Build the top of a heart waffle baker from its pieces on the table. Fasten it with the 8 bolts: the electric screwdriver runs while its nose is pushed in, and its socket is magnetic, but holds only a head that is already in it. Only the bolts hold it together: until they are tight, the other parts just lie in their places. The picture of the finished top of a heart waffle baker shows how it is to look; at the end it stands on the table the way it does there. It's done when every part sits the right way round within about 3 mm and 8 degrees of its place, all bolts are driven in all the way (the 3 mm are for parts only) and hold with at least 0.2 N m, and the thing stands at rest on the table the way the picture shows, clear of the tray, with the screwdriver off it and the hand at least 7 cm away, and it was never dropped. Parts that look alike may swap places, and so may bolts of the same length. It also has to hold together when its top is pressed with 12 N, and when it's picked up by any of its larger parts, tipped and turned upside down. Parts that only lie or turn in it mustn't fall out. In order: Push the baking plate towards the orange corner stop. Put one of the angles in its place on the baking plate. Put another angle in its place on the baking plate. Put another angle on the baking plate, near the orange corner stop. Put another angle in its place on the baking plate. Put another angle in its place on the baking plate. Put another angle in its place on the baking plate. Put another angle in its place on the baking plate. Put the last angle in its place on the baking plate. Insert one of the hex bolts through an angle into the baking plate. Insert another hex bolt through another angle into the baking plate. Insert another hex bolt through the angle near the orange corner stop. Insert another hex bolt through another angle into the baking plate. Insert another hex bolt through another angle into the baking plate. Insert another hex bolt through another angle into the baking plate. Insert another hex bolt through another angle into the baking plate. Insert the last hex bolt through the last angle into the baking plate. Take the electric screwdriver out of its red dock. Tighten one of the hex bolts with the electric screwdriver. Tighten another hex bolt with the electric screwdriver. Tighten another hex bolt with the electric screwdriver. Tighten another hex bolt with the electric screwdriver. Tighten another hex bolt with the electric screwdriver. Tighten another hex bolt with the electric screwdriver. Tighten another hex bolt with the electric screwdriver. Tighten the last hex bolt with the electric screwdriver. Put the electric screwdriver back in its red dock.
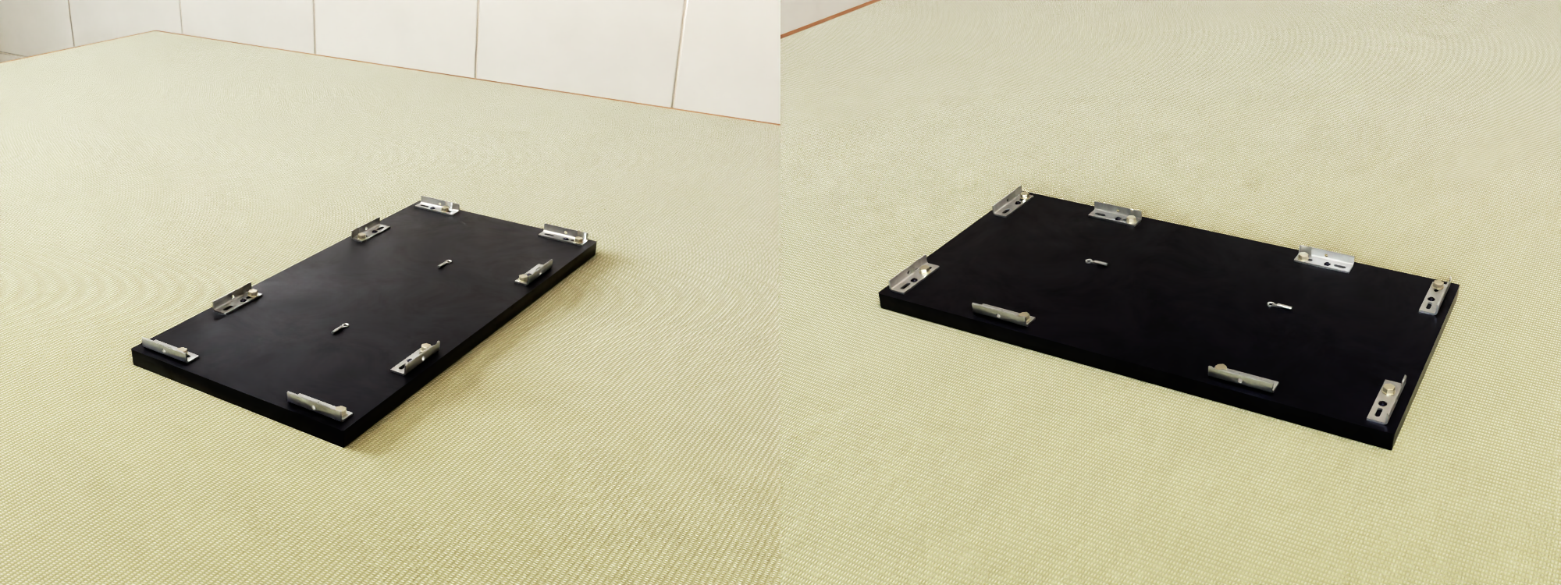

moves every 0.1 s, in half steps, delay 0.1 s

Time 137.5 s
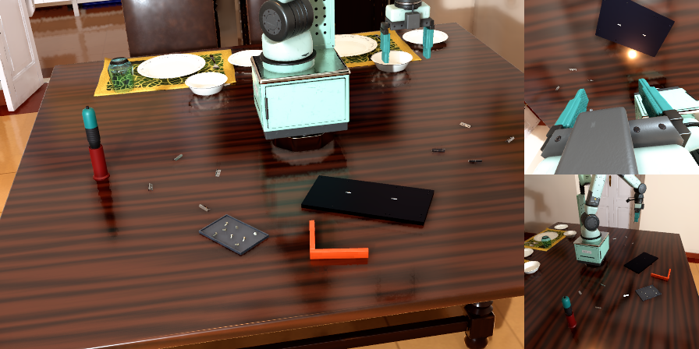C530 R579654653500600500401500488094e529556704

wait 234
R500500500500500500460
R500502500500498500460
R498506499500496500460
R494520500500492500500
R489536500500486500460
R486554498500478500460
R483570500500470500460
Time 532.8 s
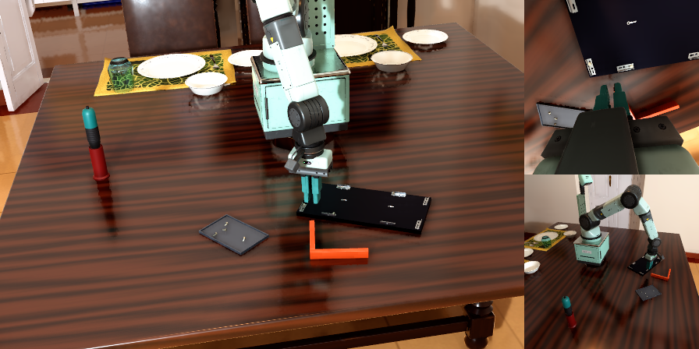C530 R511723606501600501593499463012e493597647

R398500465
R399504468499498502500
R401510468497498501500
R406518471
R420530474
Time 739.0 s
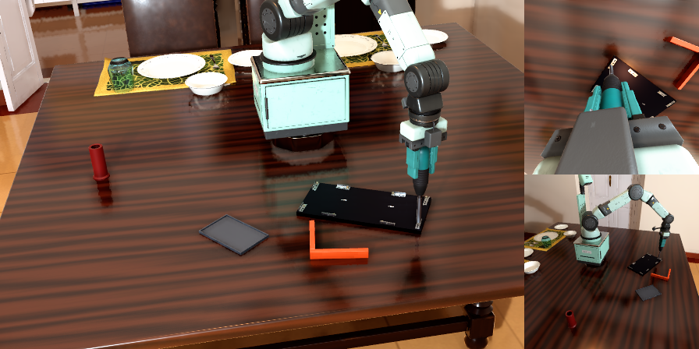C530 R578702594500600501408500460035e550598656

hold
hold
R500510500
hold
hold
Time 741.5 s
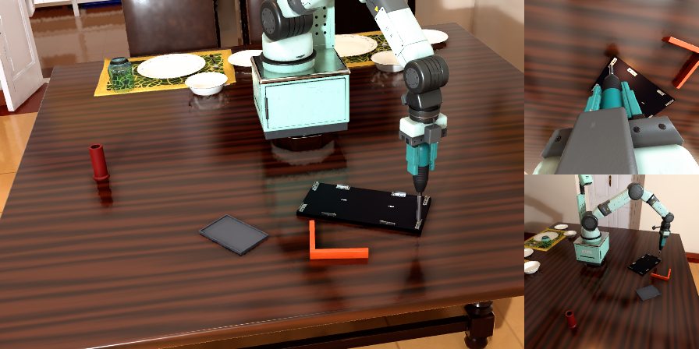C530 R578698594500600500408500460035e547595656

hold
hold
hold
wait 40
R501492503
R502482505
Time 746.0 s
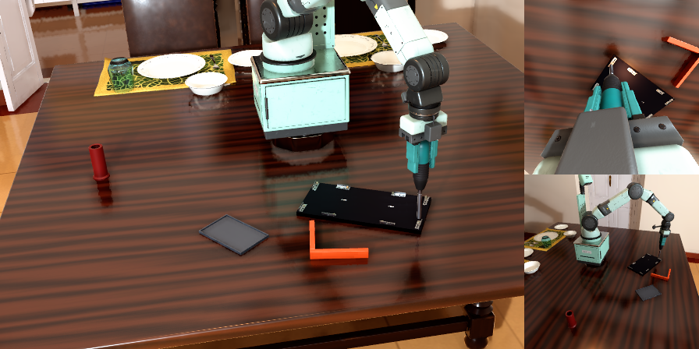C530 R578698595500600500408500460035e547595656

R510480519500504500500
R519484538500510500500
R528492559500514500500
R535496573500516500500
R535500573500516500500
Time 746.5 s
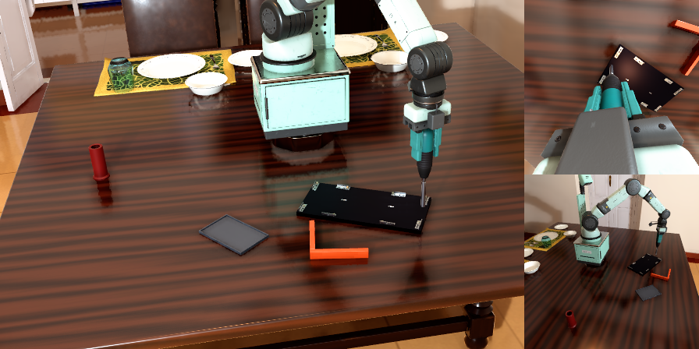C530 R583695606500600500405500469035e550588663

R534498570500516500500
R524498553500512500500
R515500536502508501500
R506504517
R503506508500502500500
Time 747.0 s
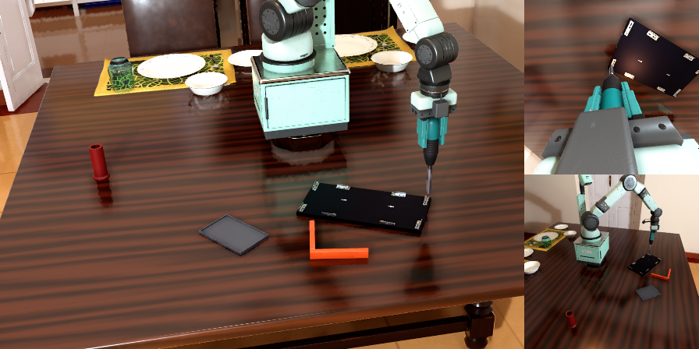C530 R589696619500600500402500478035e554584670

R501506503
hold
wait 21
R499498502500502500500
R498498506500504500500
R498502510500508500500
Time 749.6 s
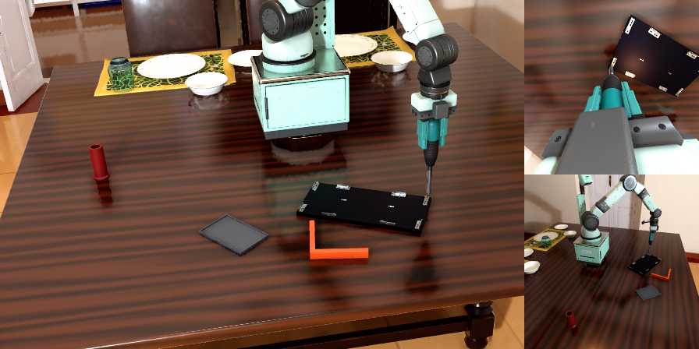C530 R589697619500600500402500480035e554584670

R497508514500512500500
R497510512500512500500
R499508508500508500500
R499504502
hold
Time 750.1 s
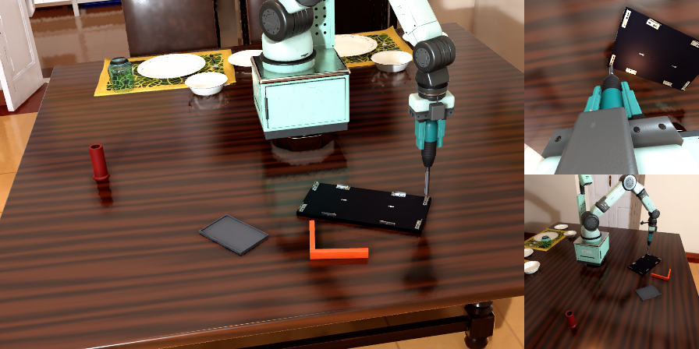C530 R588699622500600500401500488035e555585671

hold
R500498500
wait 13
R500500500
R500506500
R498506499
hold
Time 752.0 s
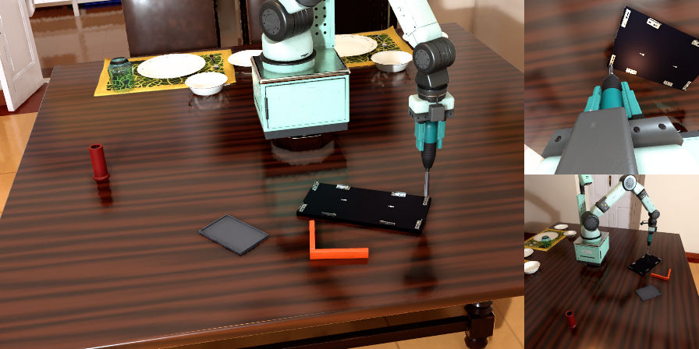C530 R588701622500600500401500488035e556585670

hold
hold
hold
hold
hold
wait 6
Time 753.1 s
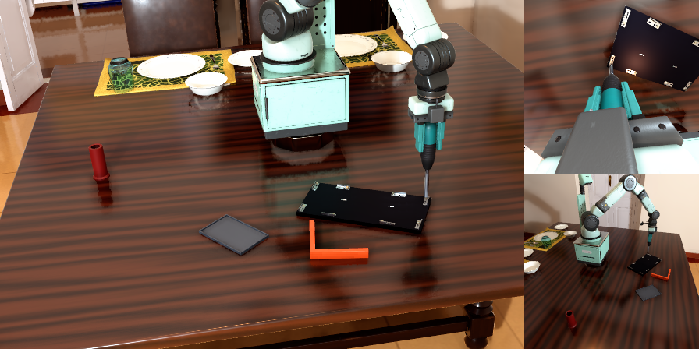C530 R588701622500600500401500488035e556585670

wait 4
R501498498
hold
hold
R500500500
R498502499
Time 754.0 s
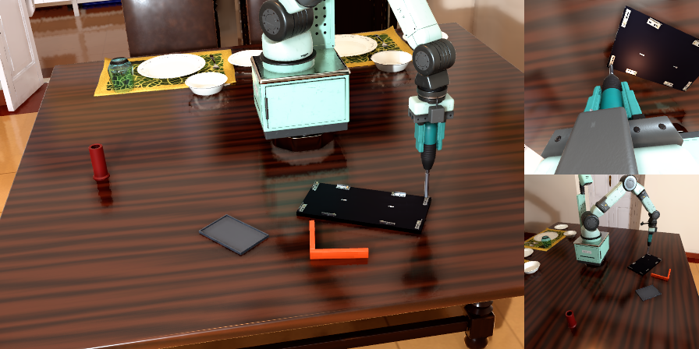C530 R588701621500600500401500488035e556585670

R499502497
hold
R501500498
hold
R503500499
